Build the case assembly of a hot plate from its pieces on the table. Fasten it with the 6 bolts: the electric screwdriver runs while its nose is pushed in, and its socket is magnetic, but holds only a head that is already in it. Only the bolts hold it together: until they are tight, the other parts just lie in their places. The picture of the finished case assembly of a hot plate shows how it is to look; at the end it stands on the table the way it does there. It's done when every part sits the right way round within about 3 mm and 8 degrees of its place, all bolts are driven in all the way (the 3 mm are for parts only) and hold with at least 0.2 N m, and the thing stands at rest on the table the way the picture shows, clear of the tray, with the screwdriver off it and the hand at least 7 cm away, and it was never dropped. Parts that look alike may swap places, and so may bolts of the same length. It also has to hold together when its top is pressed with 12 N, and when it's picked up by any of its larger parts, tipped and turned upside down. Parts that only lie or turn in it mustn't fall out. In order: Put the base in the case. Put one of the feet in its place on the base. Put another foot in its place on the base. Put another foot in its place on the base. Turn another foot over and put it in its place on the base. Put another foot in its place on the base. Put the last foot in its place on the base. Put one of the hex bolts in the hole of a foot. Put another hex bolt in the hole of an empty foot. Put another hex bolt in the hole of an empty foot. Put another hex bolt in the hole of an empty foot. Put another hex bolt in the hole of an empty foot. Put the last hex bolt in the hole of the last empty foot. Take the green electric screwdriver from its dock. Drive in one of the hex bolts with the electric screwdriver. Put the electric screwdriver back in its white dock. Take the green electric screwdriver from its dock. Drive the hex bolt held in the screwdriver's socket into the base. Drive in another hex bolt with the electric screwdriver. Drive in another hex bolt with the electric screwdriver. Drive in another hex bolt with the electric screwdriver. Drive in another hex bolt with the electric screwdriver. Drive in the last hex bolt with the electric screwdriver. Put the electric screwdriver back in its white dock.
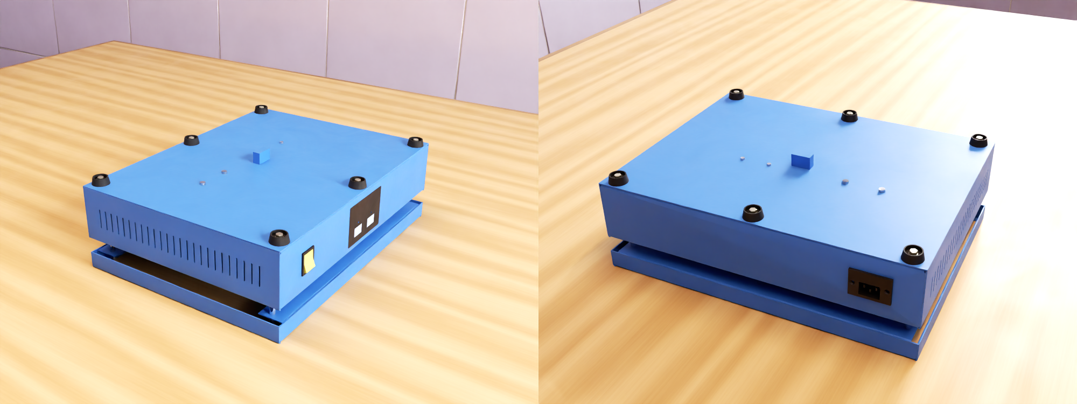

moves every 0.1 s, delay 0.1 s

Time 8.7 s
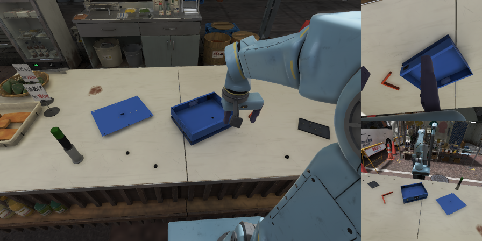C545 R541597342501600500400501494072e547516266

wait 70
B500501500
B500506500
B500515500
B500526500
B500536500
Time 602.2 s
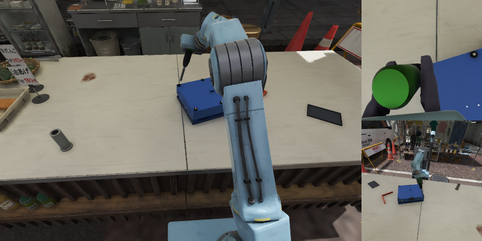C545 R517586444467567566594524523030e533543329

hold
hold
hold
hold
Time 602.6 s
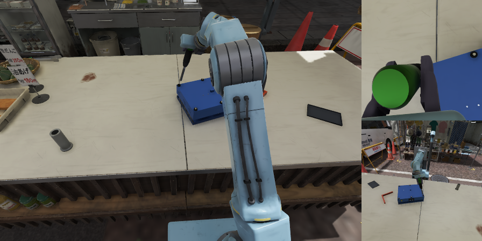C545 R517586444467567566594524523030e533543329

hold
hold
hold
hold
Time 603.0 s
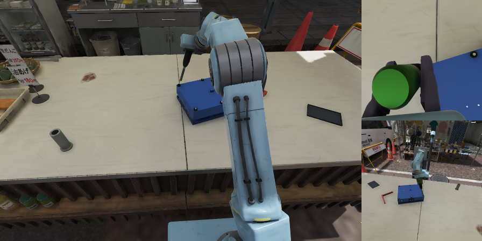C545 R517586444467567566594524523030e533543329

hold
hold
hold
hold
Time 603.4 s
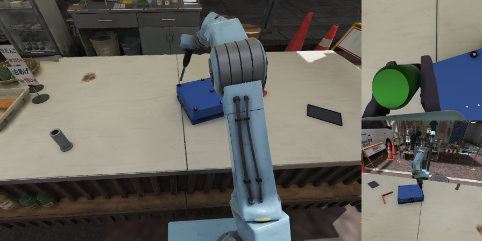C545 R517586444467567566594524523030e533543329

hold
hold
hold
hold
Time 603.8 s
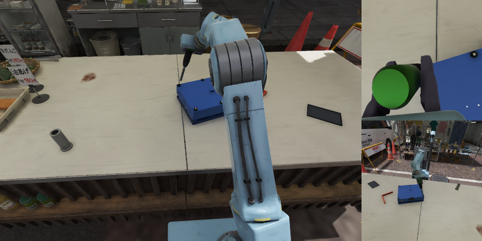C545 R517586444467567566594524523030e533543329

hold
hold
hold
hold
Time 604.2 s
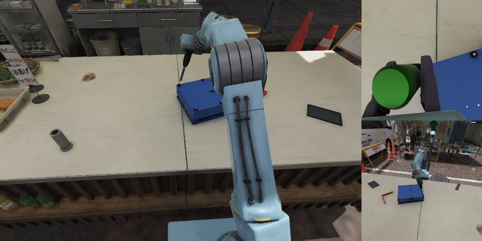C545 R517586444467567566594524523030e533543329

hold
hold
hold
hold
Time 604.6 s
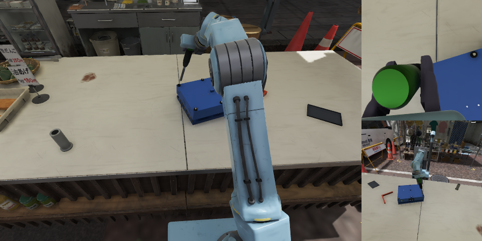C545 R517586444467567566594524523030e533543329

hold
hold
R499497500
R498495499
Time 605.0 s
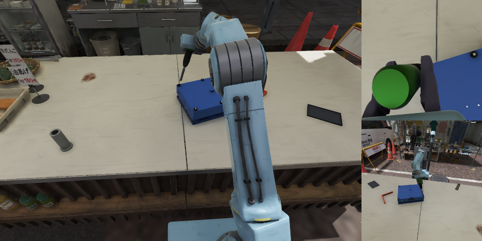C545 R517585444467567566594524523030e533543329

R492492495500498500500
R484490489500496499500
R472492482500493499500
R461494477500491498500
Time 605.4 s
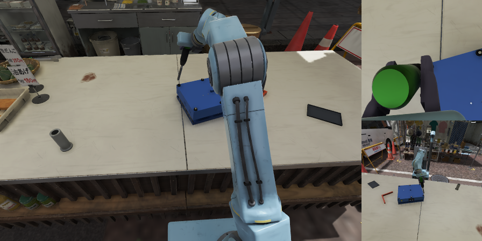C545 R509582440464567564593523528030e531541326

R458496475500490498500
R457498473500489498500
R459499473500490498500
R457499472500490498500
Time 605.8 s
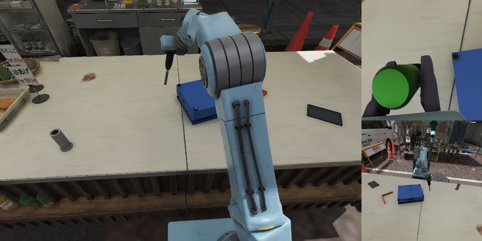C545 R491581429457569558588520542030e526537319

R455498472500489498500
R456498473500489498500
R456498473500489498500
R457499473501489498500
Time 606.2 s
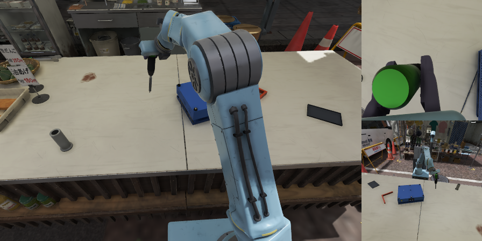C545 R472581417450570551581516556030e521535313

R456500473501489498500
R456499473501490498500
R456498473501490498500
R456498473501489498500
